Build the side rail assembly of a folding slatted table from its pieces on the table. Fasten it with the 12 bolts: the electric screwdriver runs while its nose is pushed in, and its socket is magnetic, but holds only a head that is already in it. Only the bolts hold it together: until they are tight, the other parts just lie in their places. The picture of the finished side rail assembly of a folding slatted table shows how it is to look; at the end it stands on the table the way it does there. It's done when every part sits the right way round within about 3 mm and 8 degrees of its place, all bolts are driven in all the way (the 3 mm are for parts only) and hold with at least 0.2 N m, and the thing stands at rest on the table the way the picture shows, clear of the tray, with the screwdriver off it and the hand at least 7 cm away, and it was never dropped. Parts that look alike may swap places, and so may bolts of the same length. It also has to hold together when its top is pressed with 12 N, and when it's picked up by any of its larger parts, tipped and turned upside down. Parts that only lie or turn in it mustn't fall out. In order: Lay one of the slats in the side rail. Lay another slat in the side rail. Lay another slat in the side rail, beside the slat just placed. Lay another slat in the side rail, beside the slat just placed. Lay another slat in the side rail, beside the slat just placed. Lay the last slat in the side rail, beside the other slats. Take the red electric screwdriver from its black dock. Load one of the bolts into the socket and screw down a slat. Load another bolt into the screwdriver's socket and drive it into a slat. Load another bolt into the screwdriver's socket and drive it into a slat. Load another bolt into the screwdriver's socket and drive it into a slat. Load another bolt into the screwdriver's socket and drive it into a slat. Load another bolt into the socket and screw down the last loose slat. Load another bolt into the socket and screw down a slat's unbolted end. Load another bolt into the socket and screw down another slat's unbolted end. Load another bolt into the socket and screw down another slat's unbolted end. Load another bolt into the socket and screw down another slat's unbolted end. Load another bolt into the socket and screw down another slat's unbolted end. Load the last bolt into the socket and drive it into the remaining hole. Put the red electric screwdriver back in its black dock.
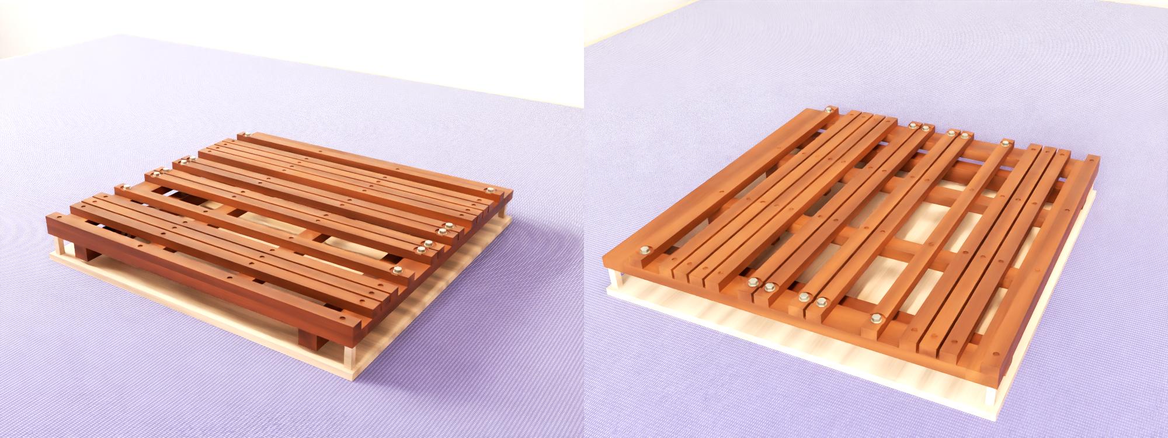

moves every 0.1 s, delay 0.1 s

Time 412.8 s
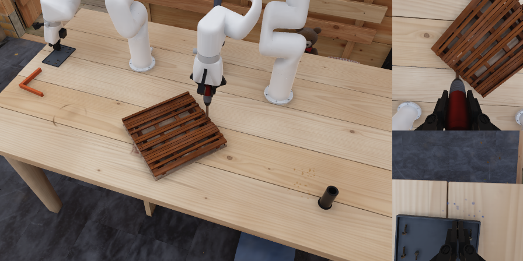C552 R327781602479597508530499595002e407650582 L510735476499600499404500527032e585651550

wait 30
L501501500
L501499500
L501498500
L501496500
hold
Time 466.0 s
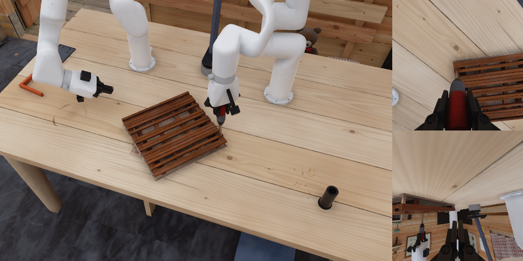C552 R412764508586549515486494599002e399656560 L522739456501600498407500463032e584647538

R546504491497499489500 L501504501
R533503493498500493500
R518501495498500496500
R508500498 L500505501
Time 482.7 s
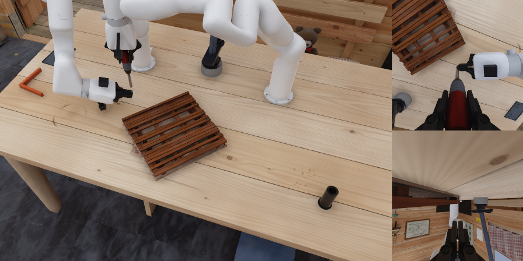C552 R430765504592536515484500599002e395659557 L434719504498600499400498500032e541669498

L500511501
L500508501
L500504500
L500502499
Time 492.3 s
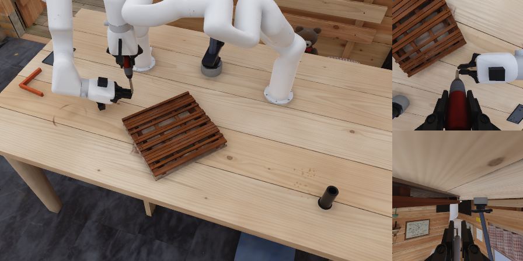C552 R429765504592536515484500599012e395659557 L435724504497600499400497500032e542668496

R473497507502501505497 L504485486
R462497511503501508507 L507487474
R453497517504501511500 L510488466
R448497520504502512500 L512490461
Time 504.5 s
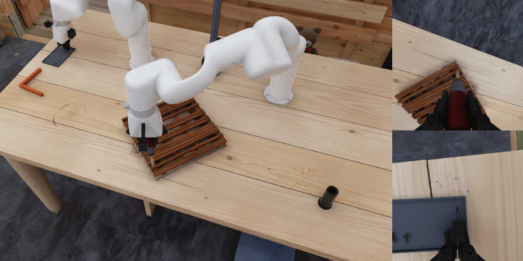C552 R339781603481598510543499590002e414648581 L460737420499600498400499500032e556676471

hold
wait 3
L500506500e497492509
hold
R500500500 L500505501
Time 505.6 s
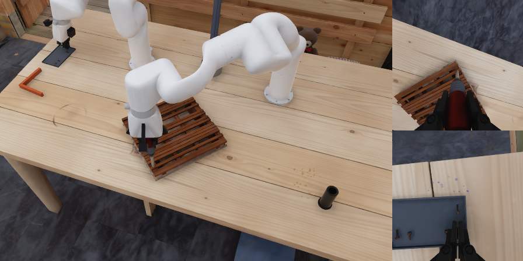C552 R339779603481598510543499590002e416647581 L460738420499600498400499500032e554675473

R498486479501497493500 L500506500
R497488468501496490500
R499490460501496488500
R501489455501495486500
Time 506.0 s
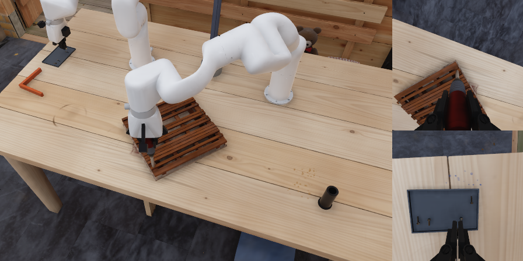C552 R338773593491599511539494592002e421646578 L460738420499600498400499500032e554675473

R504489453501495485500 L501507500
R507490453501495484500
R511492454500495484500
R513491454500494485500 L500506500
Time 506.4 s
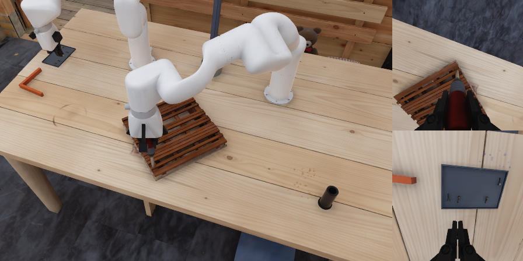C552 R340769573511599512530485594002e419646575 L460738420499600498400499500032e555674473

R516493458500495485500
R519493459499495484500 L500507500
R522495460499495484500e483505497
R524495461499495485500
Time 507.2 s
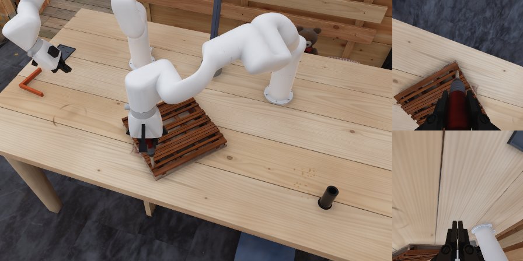C552 R360764539550585515507479598002e408650570 L460739420499600498400499500032e554675473

R539497467497496485500
R542499470497496484500
R545500470497497484500 L501507500
R548502470497497485500
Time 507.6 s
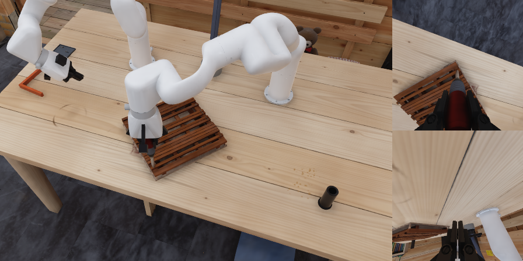C552 R377763526566573515497483598002e404652566 L460739420499600498400499500032e554675473

R550503473496497486500
R549503477496498486500
R551503479496498486500 L500507500
R551502480496498487500e491506495
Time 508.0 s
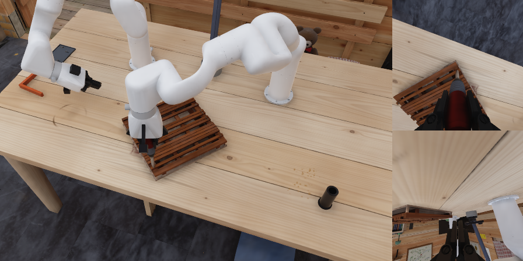C552 R399764514580558515489489599002e401654563 L460739420499600498400499500032e554675473

R549503481496498488500
R549505482497499488500
R547505484497499489500
R538503490497500491500 L500507500
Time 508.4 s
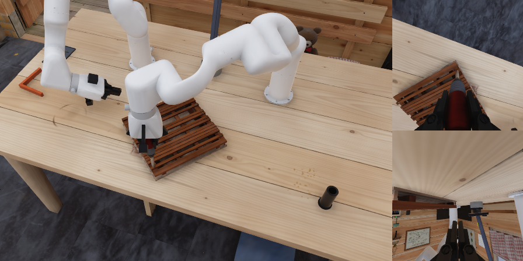C552 R420765506589543516484496599002e397657559 L460739420499600498400499500032e554675473

R527502493498500494500
R514501497499500497500
R504500498
hold
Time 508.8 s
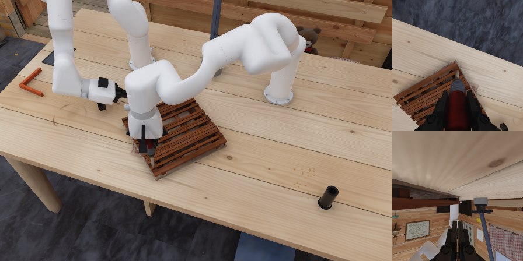C552 R430766504592537515484500599002e395659557 L460739420499600498400499500032e554675473

hold
L501507500
hold
hold
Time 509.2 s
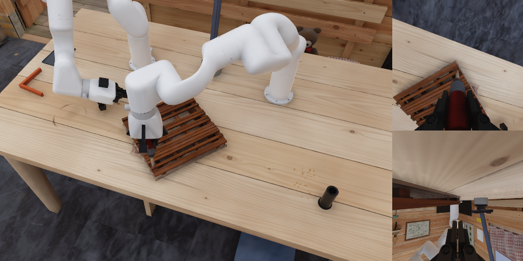C552 R430766504592537515484500599002e395659557 L460739420499600498400499500032e554675473

hold
hold
L500507500
hold
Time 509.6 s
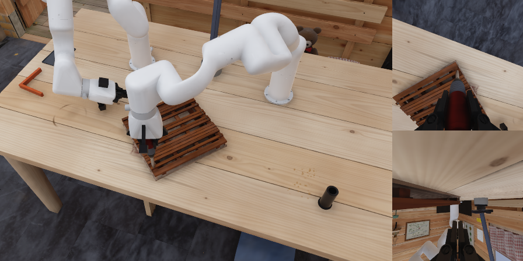C552 R430766504592537515484500599002e395659557 L460739420499600498400499500031e554675473

hold
hold
hold
hold
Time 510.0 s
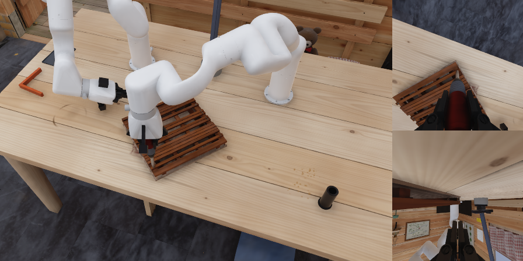C552 R430766504592537515484500599002e395659557 L460739420499600498400499500031e554675473

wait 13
L501506500500499500500
L501503500500497500500
L501501500500496500500
L500500500500497500500
L500498500500498500500
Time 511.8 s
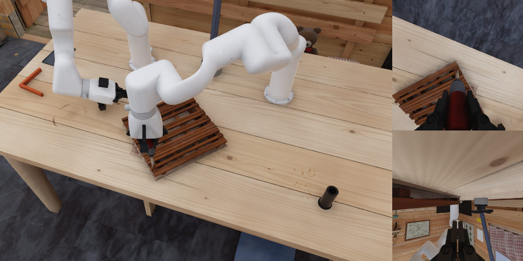C552 R430766504592537515484500599002e395659557 L460739420499600498400499496031e554675473

L500497500
L500495500
L500494500
hold
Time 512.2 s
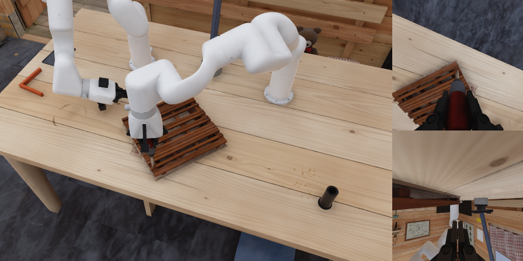C552 R430766504592537515484500599002e395659557 L460739420499600498400499494031e554674473

hold
hold
hold
hold
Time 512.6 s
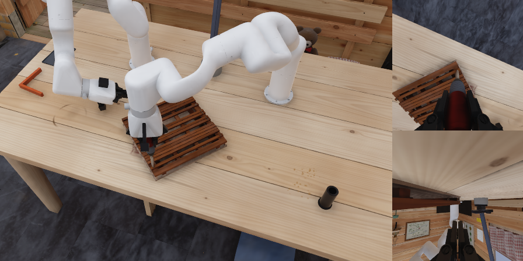C552 R430766504592537515484500599002e395659557 L460737420499600498400499494031e554674474

L500498500
L500497500
L500496500
L500495500
L500494500
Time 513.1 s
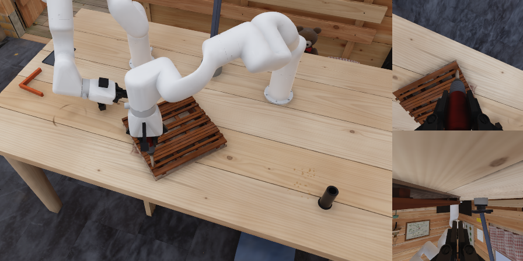C552 R430766504592537515484500599002e395659557 L460737420499600498400499494031e554674474

L500495500
L500497500
hold
hold
hold
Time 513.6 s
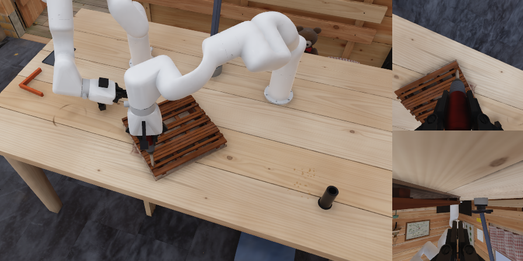C552 R430766504592537515484500599002e395659557 L460735420499600498400499494031e554674474

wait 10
L500496501
L500491502
L499487506500499500500
L496490515500497500500
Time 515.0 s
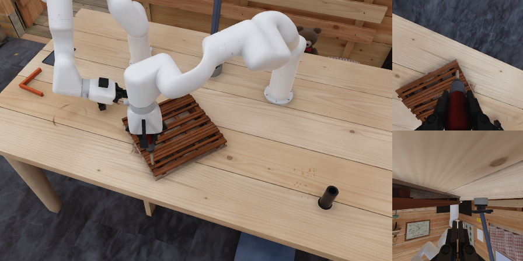C552 R430766504592537515484500599002e395659557 L460733421499600498400499494031e554674474

L492495525500496500500
L488495537500494500500
L486492544500492500500
L485491549500492500500
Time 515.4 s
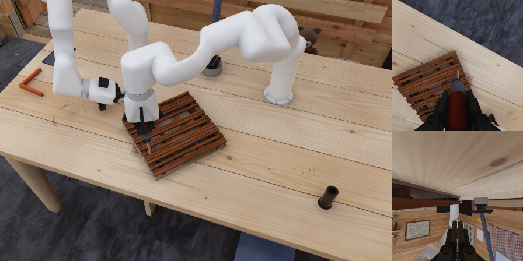C552 R430766504592537515484500599002e395659557 L457730433499600498401498486031e554670478

L486492548500491499500
L486491547500491500500
L484491550500492500500
L483491549500492500500e492498512
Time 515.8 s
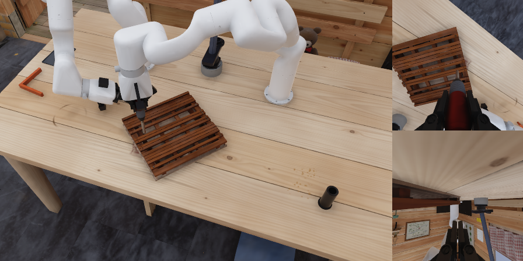C552 R430766504592537515484500599002e395659557 L450727454499600498404498474031e553665486

L483492551501491500500
L483491550500491500500
L483490551500491500500
L485491549500492500500
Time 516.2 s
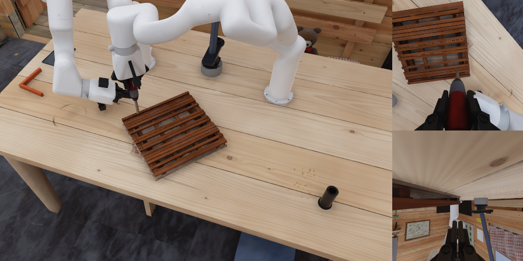C552 R430766504592537515484500599002e395659557 L442723476499600498408499461031e549665492

L486492548500491500500
L485491548500492500500
L487492541500493500500
L491495531500494500500
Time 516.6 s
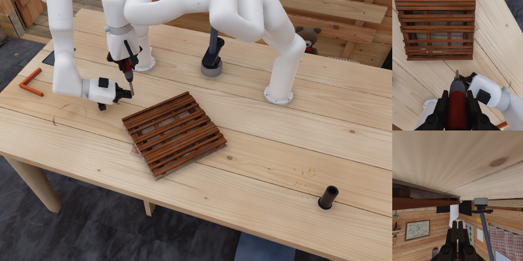C552 R430766504592537515484500599002e395659557 L436720496500600498413499450031e543666499

L494497521500496500500
L497499512
L498499504
hold
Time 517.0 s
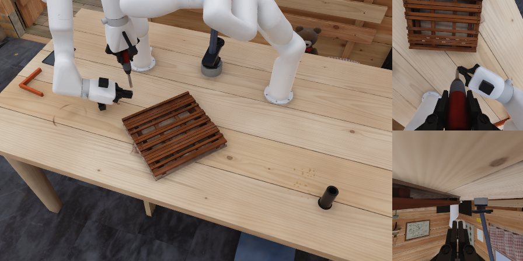C552 R430766504592537515484500599002e395659557 L434719504500600498416499446031e540668503

L500499501
hold
hold
hold
hold
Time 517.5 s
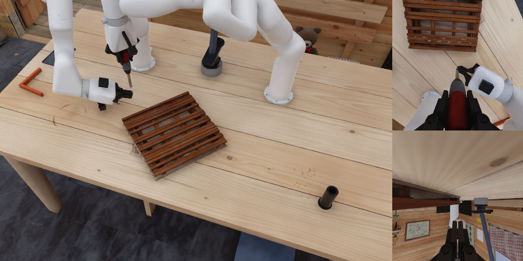C552 R430766504592537515484500599002e395659557 L434719504500600498416499446031e540668503

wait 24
L500501500
L500505500
L500509500
L499511500499500499500
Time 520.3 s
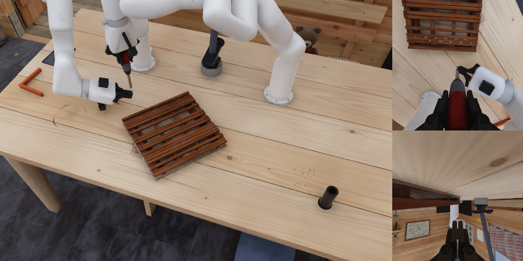C552 R430766504592537515484500599002e395659557 L434721504500600498416499446031e540668503

L499509500
L500506501
L500503500
L501502500
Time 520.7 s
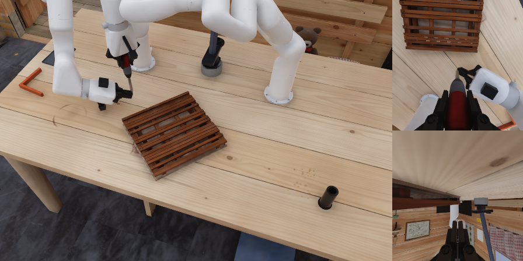C552 R430766504592537515484500599002e395659557 L434724504501600497416499446031e539668503

L501502500
L500502500
hold
L500501500
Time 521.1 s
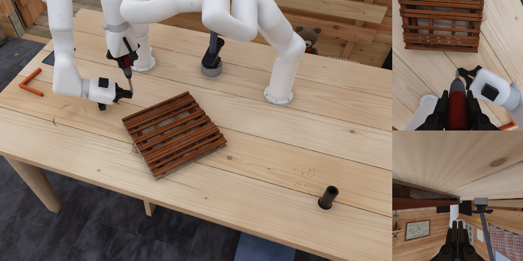C552 R430766504592537515484500599002e395659557 L434725504501600497416499446031e540668502

hold
R500500500
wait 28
R500500500500500500514
R500500500500500500506
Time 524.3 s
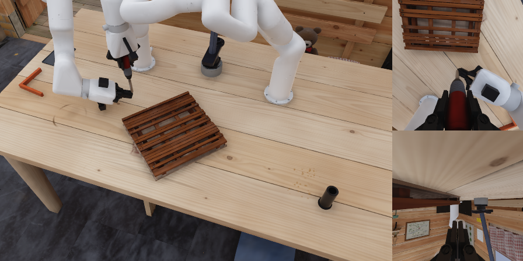C552 R430766504592537515484500599002e395659557 L434726504501600497416499446031e540668502

hold
hold
hold
hold
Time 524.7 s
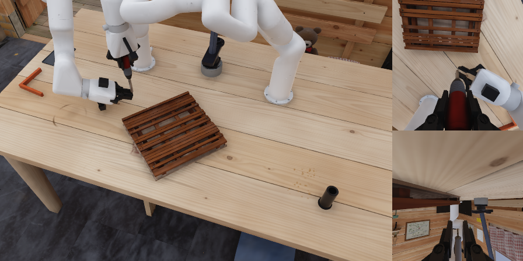C552 R430766504592537515484500599012e395659557 L434726504501600497416499446031e540668502

hold
R496499499 L501494500
R490498499 L501487500
R481498502500501502500 L501485495
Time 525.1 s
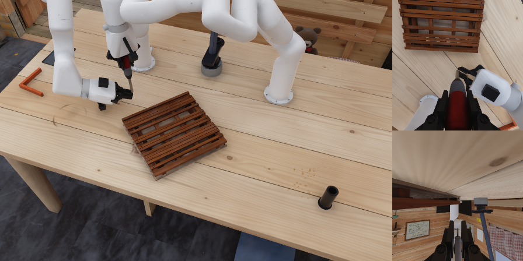C552 R430766504592537515484500599012e395659557 L434725504501600497416499446031e540668502

R474497506501501504497 L502491487
R464497511502501507500 L505499475
R455497515503501509500 L508503467e509497485
R449496518503501511500 L510506462
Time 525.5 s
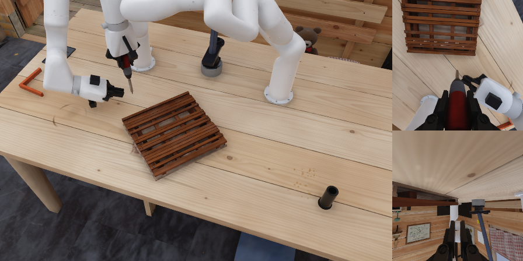C552 R419764506590542515485497599008e396658559 L435722499501600497416499446031e540668501

R448496520503501512500 L510508460
R448497521503501512500 L511508457
R451498522503502511500 L511508456
R452499523503502512500 L511509455
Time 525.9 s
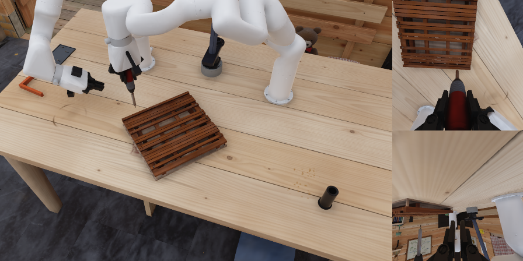C552 R397763514582556514489491599008e398656563 L439725482501600497416499446031e545666495

R451500525503502513500 L510509455
R452500528503502514500 L511510452
R453500530503503514500 L511510452500500501500
R455502530503503514500 L510508454
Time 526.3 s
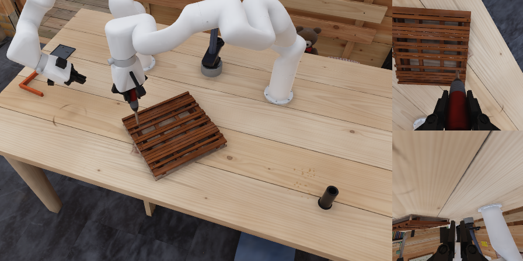C552 R376763525570570514495486599008e400654566 L444729462501600497416499446031e547668489

R456502531503503515500 L509508456
R461503530502503514500 L507507466
R463503532502503514500 L505503477
R467504534502503514500 L501500490500500500500
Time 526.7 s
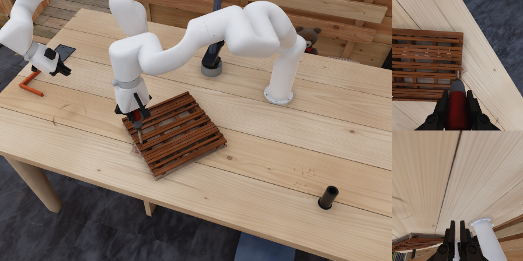C552 R357763539555582514503482598008e402653569 L448733443500600497416499446031e548671483

R468504536501504515500 L501499495
R472505537501504514500
R476506537501504514500
R479508537501504515500
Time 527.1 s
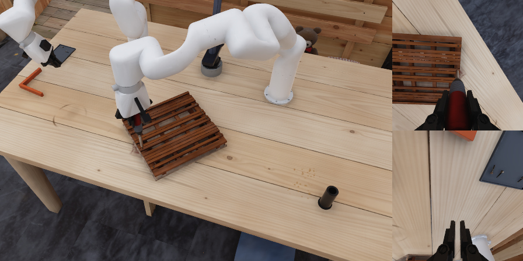C552 R343765554538592513513481597008e405651572 L449733441500600497416499446031e547672482

R480509538501505515500
R483510537500504514500
R486510539500504514500
R488510541500505515500
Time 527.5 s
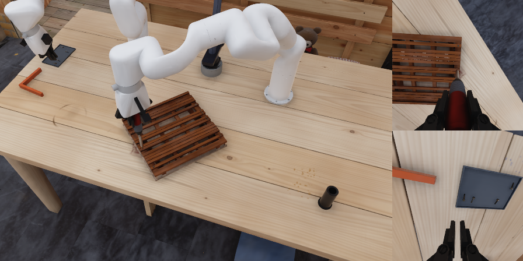C552 R334768570519597512522484596008e409649575 L449733441500600497416499446031e547672483

R491510541499505515500
R494510542499504514500
R497511546499505515500
R499511540499504514500
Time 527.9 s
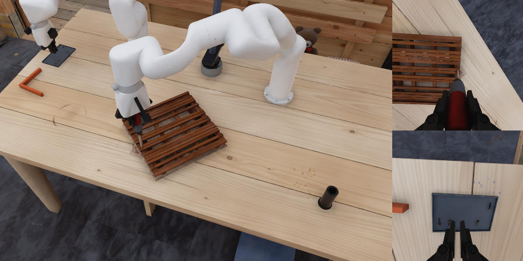C552 R329772589500599510532490594008e412648578 L449733441500600497416499446031e547672483

R500511538499504512500
R500509530499503509500
R501507522499502506500
R500503510499501504500
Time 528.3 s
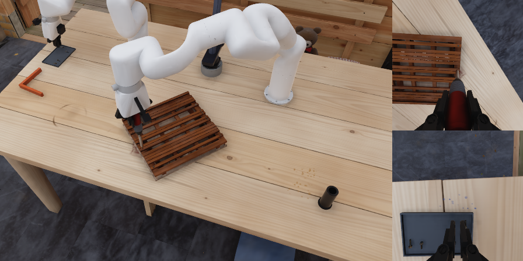C552 R329777605484598509538498592008e412649582 L449733441500600497416499446031e547672483

R501502503
hold
hold
hold
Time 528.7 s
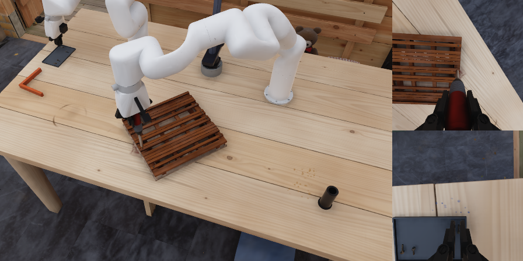C552 R329777607480598508539500592008e411649583 L449733441500600497416499446031e547672483

hold
hold
R500500500
hold
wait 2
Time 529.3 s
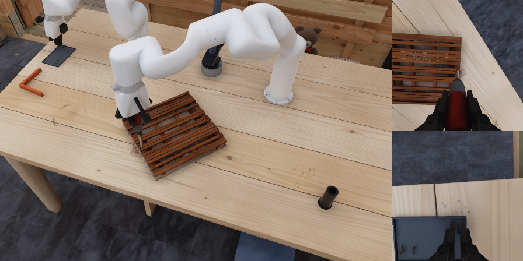C552 R329777607480598508539500592008e411649583 L449733441500600497416499446031e547672483

hold
hold
hold
hold
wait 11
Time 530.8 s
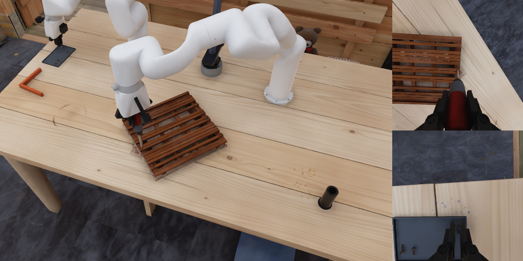C552 R329777607480598508539500592008e411649583 L449733441500600497416499446031e547672483

hold
hold
hold
hold
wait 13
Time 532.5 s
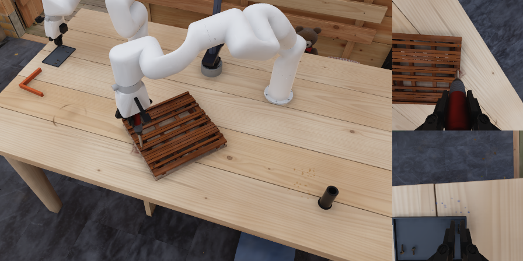C552 R329777607480598508539500592008e411649583 L449733441500600497416499446031e547672483

hold
hold
hold
hold
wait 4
